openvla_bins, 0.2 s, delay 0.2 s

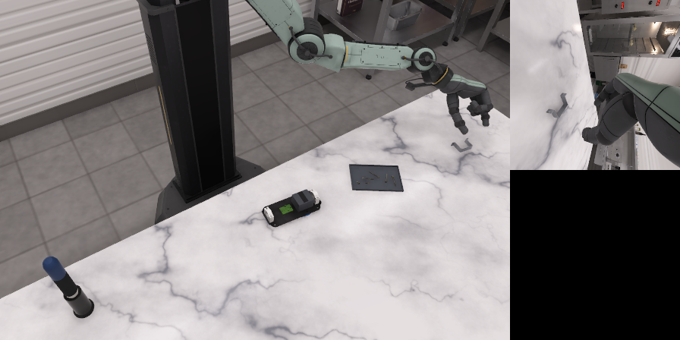R 657 -136 1292, 32 95 0, 92 -31 23, 37, tips 19 17 148, 20 95 150, 8 52 90, -13 49 79. Camera 996, 0 -65 -76

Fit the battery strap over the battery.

128 138 140 128 128 128 83 128 128 128 128 128 128 128 128 128 128 128 128
